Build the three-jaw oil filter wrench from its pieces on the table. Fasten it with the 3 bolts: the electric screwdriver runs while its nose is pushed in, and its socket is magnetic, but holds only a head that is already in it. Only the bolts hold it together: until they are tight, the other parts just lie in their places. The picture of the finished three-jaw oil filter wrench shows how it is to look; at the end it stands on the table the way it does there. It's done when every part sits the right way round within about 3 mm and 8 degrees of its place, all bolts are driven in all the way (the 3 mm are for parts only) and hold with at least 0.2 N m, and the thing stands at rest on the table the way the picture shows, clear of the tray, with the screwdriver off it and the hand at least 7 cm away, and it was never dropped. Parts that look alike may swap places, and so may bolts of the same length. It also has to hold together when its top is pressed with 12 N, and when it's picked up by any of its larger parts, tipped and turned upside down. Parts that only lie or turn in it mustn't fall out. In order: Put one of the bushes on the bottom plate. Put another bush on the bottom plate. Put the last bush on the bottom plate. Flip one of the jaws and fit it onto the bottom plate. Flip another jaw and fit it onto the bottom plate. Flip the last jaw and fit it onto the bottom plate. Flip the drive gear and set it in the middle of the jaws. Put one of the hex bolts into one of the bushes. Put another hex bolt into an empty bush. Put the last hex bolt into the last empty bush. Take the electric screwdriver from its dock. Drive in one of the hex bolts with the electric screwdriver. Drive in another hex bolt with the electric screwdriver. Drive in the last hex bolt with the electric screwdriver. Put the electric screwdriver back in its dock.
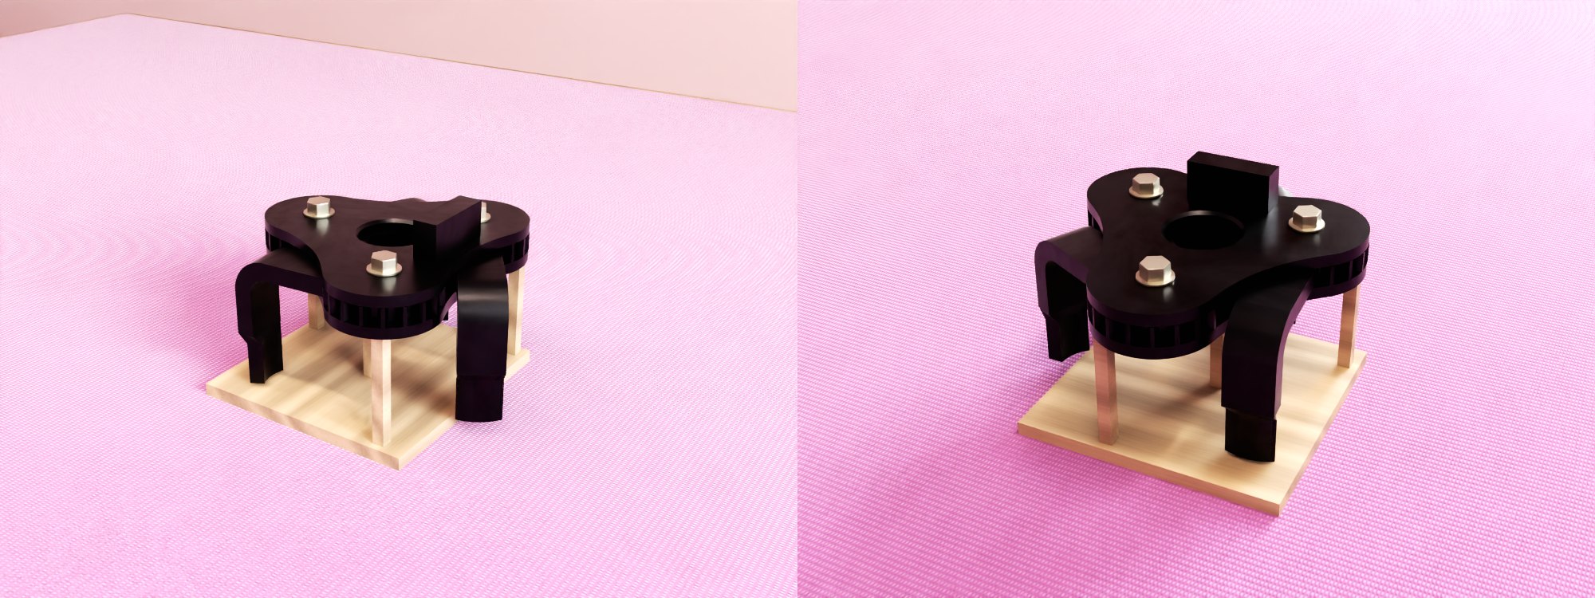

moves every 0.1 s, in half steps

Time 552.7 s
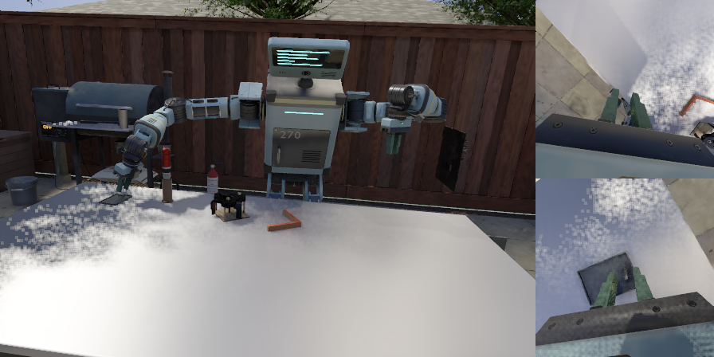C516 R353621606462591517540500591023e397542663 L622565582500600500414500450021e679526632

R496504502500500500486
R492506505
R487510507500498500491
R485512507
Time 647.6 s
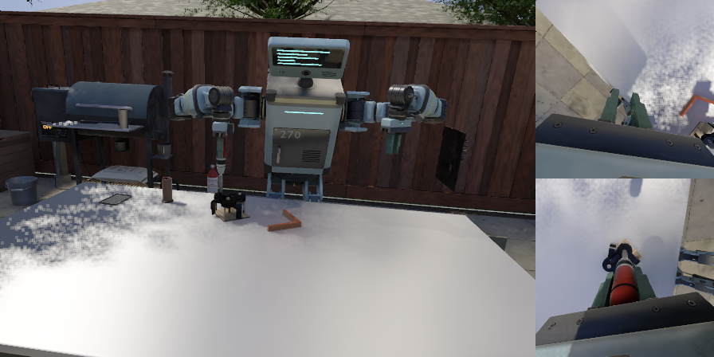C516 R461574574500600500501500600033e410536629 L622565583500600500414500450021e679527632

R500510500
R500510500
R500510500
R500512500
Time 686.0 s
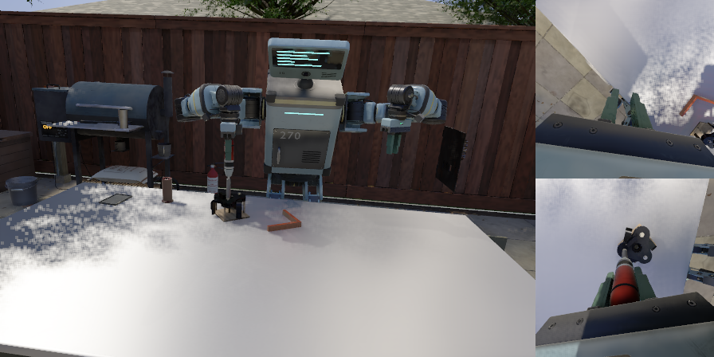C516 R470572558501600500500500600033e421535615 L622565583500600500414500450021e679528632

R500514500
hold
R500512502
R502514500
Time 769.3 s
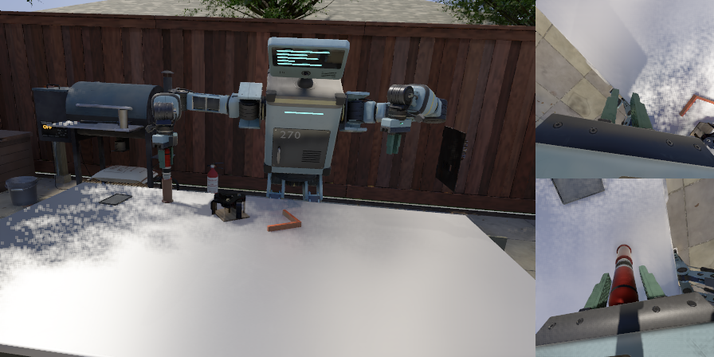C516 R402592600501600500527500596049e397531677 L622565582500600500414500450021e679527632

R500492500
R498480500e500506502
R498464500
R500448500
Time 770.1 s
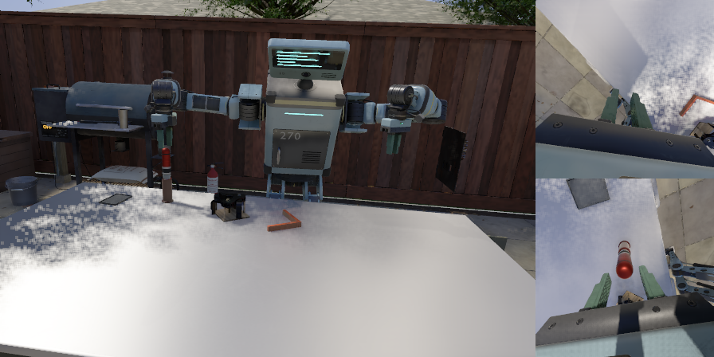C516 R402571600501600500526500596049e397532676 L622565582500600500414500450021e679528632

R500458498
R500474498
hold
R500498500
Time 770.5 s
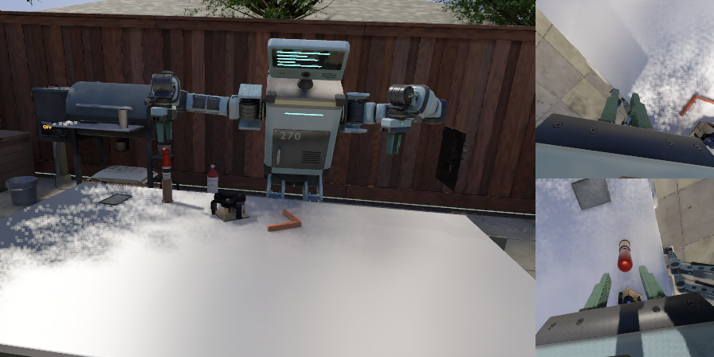C516 R402566600501600500527500596049e397532674 L622565582500600500414500450021e679528632

hold
hold
hold
hold
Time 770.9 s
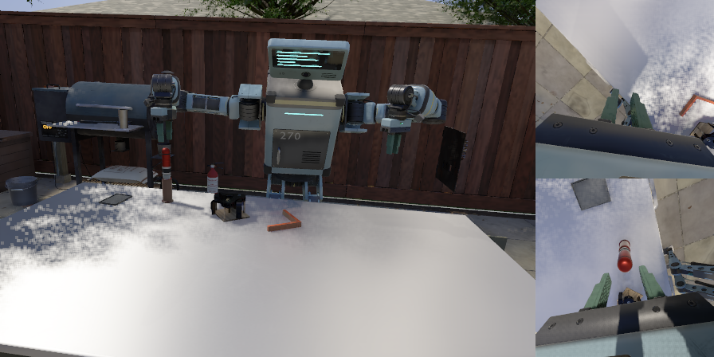C516 R402566600501600500526500596049e397532674 L622565582500600500414500450021e679528632

hold
hold
hold
hold
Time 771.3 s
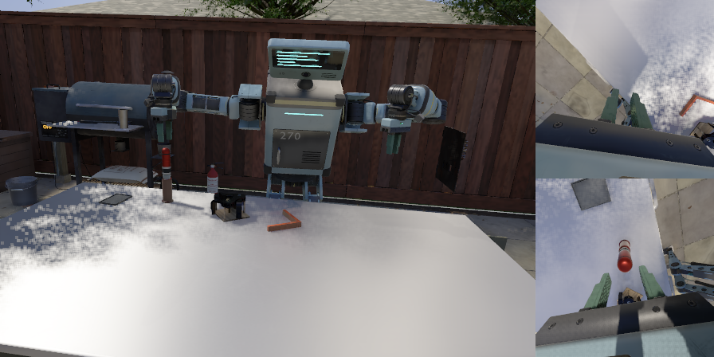C516 R402566600501600500526500596049e397532674 L622565582500600500414500450021e679528632

done
